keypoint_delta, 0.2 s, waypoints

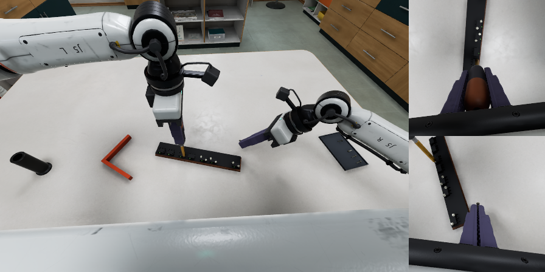R 138 460 278, -56 82 13, 60 30 74, 2. L -71 361 249, 0 100 0, 5 0 -100, 32. Base. Camera 523, 0 83 56, 100 0 0

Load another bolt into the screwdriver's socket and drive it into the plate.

R458503490490490504478483502 L500500500500500510501499490 B500500500
